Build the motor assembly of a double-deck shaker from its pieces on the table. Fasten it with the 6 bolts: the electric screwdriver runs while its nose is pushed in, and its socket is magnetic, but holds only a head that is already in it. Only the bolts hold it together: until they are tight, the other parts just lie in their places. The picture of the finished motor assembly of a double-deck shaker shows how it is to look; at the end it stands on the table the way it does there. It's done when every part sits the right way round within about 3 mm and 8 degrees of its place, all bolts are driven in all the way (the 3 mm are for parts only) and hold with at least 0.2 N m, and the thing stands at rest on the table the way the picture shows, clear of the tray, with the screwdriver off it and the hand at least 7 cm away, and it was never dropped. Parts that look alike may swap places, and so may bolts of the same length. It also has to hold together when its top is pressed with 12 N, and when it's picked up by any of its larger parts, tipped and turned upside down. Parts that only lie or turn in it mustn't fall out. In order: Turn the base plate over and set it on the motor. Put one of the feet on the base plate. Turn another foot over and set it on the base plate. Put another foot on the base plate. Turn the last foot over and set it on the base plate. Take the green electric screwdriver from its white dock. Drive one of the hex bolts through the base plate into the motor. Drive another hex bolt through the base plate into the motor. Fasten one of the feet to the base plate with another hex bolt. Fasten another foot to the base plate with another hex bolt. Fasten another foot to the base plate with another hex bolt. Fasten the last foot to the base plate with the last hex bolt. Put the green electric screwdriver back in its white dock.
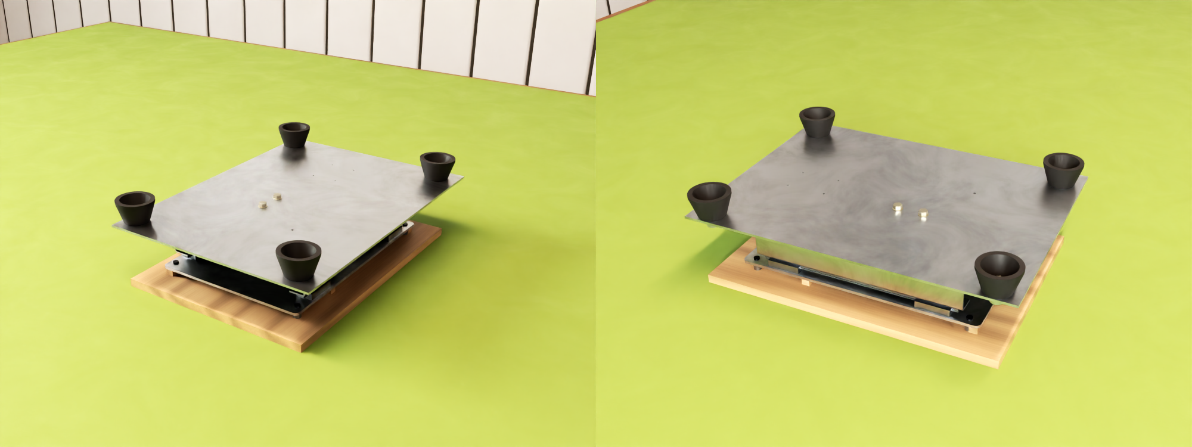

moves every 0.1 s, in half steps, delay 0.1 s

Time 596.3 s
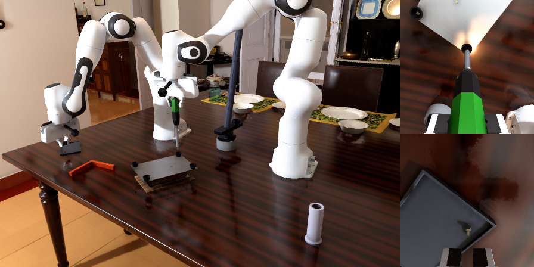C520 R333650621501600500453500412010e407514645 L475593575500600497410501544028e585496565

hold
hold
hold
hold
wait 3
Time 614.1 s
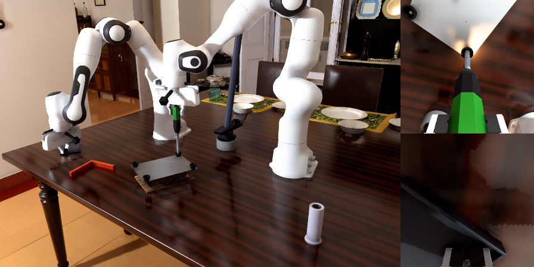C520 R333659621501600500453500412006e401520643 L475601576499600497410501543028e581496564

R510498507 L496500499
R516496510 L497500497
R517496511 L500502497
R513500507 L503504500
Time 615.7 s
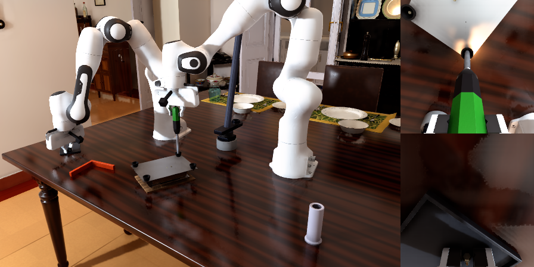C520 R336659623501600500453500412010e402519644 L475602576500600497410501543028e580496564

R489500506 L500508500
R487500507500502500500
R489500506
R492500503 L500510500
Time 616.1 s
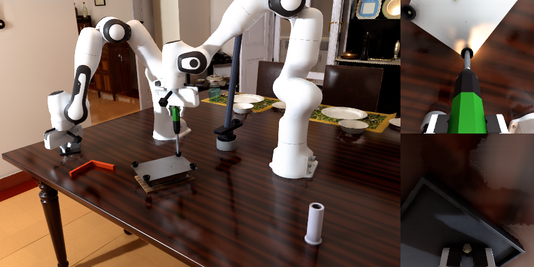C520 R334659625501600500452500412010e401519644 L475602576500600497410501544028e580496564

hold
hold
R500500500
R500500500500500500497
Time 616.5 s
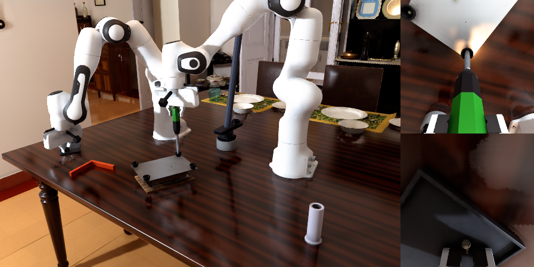C520 R333659625501600500452500412010e401519644 L475603576500600497410501543028e579496564

R500500500500500500504
hold
hold
hold
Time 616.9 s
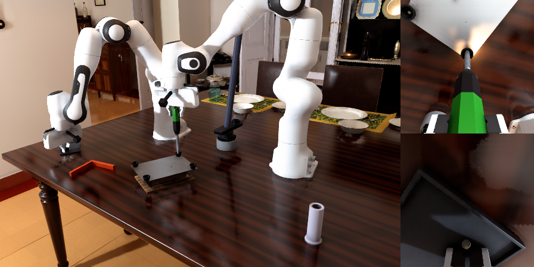C520 R333659625501600500452500412004e401519644 L475603576500600497410501543028e579496564

R501500499 L503508500
R504500499
R504500499 L500508500
L500508500
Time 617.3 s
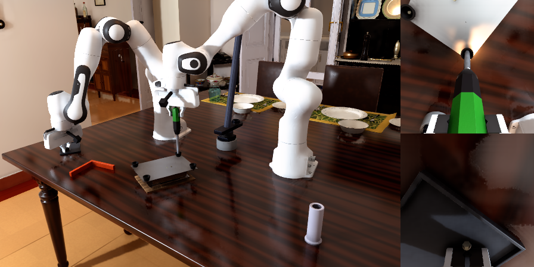C520 R334659625501600500452500412004e401519644 L475603576500600497410501543028e580496564

R501500499
R501500499500500500495
L500508500
hold
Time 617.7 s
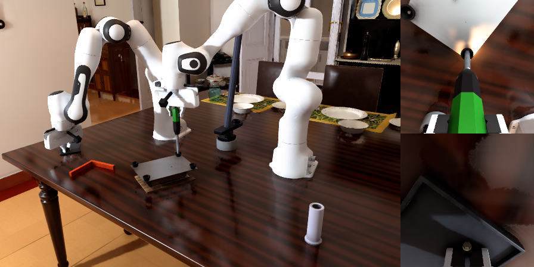C520 R334659624501600500452500412003e401519644 L475603576500600497410501543028e579496564

hold
hold
hold
hold
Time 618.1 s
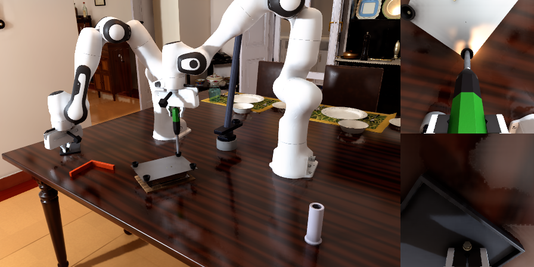C520 R334659624501600500452500412001e401519644 L475603576500600497410501543028e579496564

L500508500
hold
hold
hold
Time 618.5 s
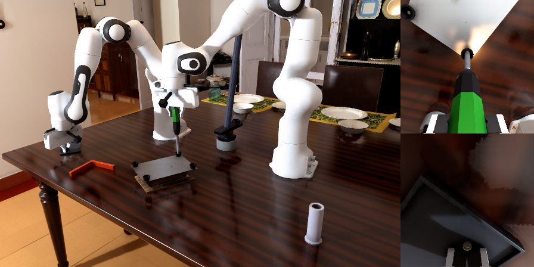C520 R334659624501600500452500412001e401519644 L475603576500600497410501543028e579496564

hold
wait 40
R500498500 L501502501
R500486500 L501480501
R501468499 L499454501
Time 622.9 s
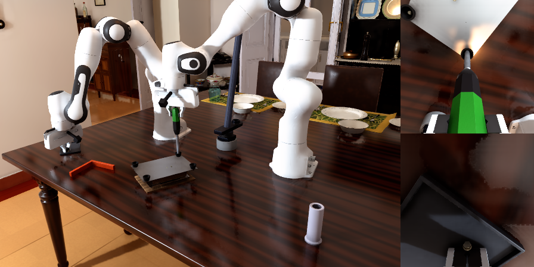C520 R334659625501600500452500413001e401519644 L475603576500600497410501543028e579496564

R507446499500502497500 L487428501
R521436496497502492500 L469414503503500500500
R552442490491504477500 L442422507
R583456481487506465500 L419438510506500500500
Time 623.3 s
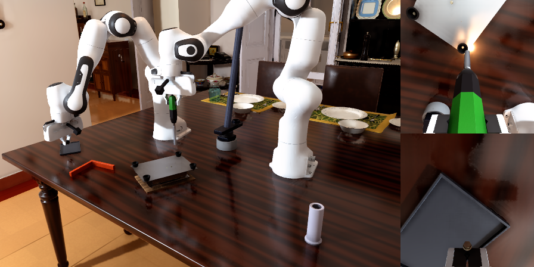C520 R337648624504600498451500413001e408513647 L470588576500600498410500544028e583496565

R600464478486508458500 L408452513
R603464476484508456500 L405456513504500501500
R602464474484508456500 L405458513504502501500
R603464473481508456500 L402460510
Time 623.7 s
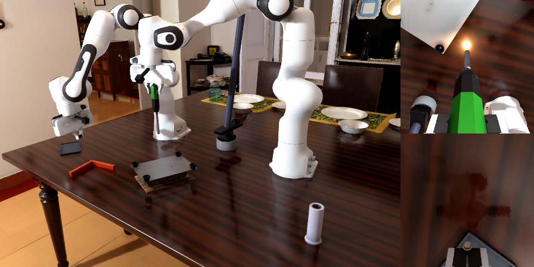C520 R358640619531594487447506416001e416506654 L451578579500600501410500544028e569498562

R600464470479508456500 L401462509500500503500
R596466466476508456500 L402466507497498503500e417542499
R596466457472508455500 L411470504494500503500
R595468453469508455500 L424474503494500503500
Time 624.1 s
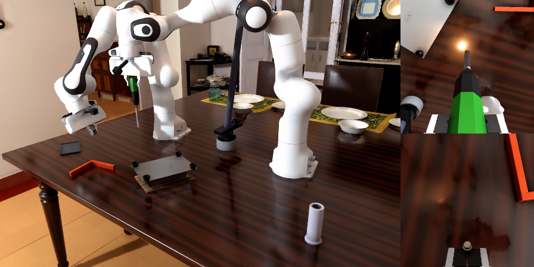C520 R378633612556578471444509418001e422502657 L431571580500600500410500544028e551506559

R590468446465510456500 L445480502
R585470443463512458500 L465486502499500501500
R579472443462512459500
R575472442460512461500 L494498500
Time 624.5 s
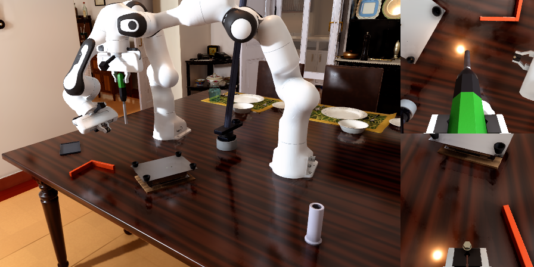C520 R397626601572549451441506420001e422502657 L421567581500600498410501544028e540514560

R573474440459512462500
R573478440463512466500
R569488442476508476500
R562498449487506487500
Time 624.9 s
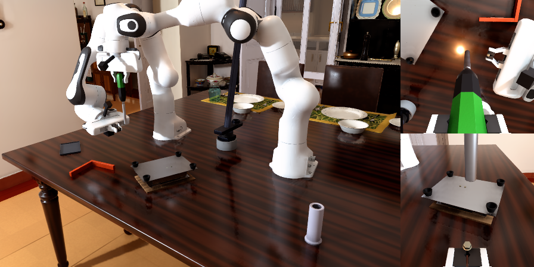C520 R412621589576516436435501424001e417505653 L420567581499600498410500544028e539514560

R545504460494502494500
R530506476
R514504489
hold
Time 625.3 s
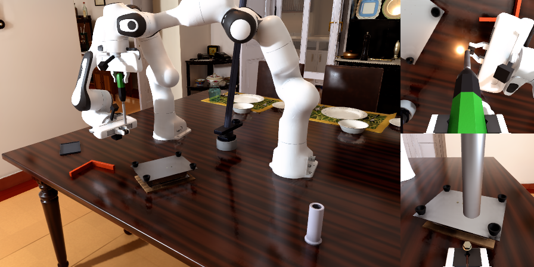C520 R421622581575510435435500424001e417507649 L420567581499600498410500544028e539514560

R500500500
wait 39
L500502503
L501514504
L501524504
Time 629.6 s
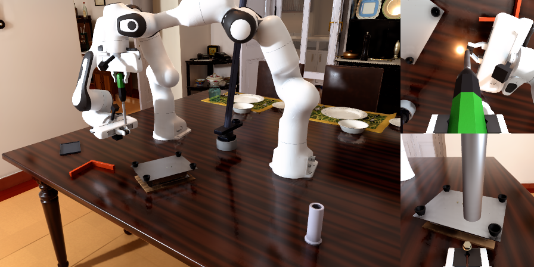C520 R421622581575510435435500424001e417507649 L420568581499600498410500544028e539514560

L500526503
L500520503
L501512501
L501504501
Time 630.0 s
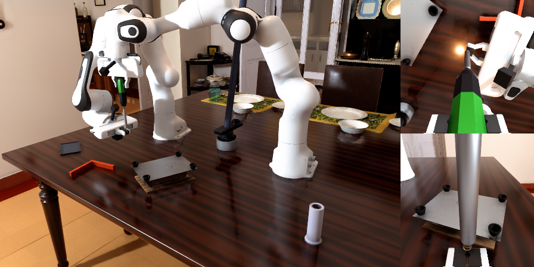C520 R421622581575510435435500424001e417507649 L421573582499600498410500544028e539514560

L500502500
hold
L500502500
L500502500
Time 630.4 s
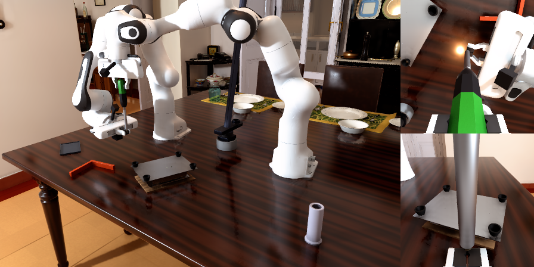C520 R421622581575510435435500424001e417507649 L421574582499600498410500544028e539514560

L500506500
L500506500
L500508500
L500512500
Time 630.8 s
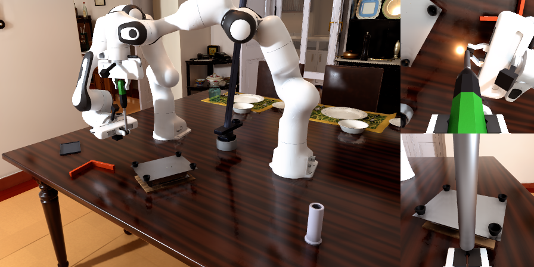C520 R421622581575510435434500424001e417507649 L421575582499600498410500544028e539514560

L499514499
R501496499 L499514499
hold
hold
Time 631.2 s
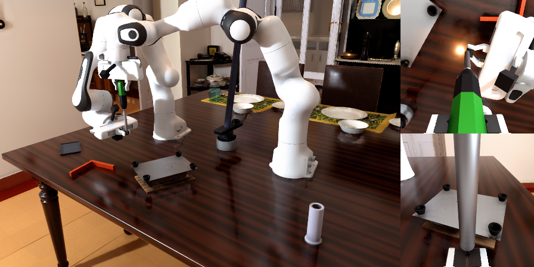C520 R421622581575511435434500424001e417507649 L421576582500600498410501544028e539515560

hold
L500506500
L501500501
L501498501
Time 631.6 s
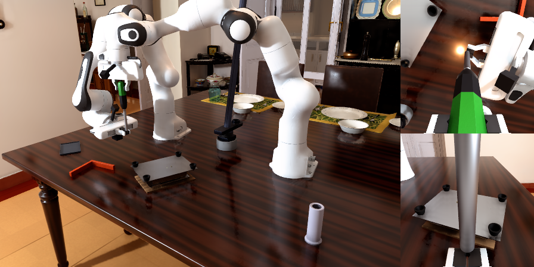C520 R421622581575510435434500425002e417507649 L421576582500600498410501544028e539515560

hold
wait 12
R500500500500500500518
hold
hold
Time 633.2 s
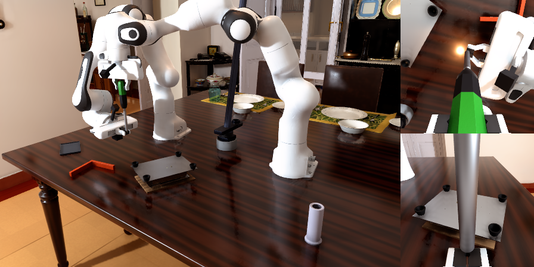C520 R421622581575510435434500424001e417507649 L421575582499600498410500544028e539514560

R500498500
L499496499
R490498507 L500484500
R480498517 L501476496
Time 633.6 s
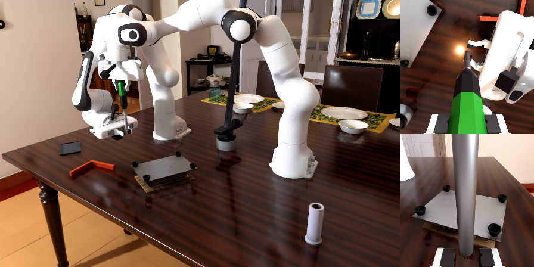C520 R421622581575510435435500424019e417507649 L421576582499600498410500544028e539514560

R463494531 L511482475
R452490543 L521498448
R439476550 L528514424
R435462554 L534524415
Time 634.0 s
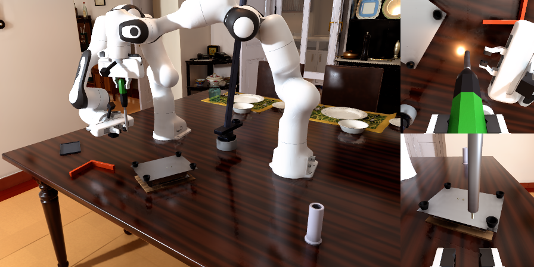C520 R414620587575510435434500425019e416506652 L423573576499600498410500544028e542512559

R439454553 L534538415
R449456545 L529550425
R463466531 L524560442
R475478520 L517560458
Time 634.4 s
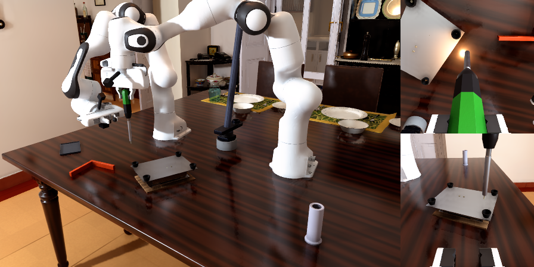C520 R402612598575511435434500425019e418504659 L429581559499600498410500544028e548508555

R489490511 L511550472497500500500
L507534482
L503514492
hold
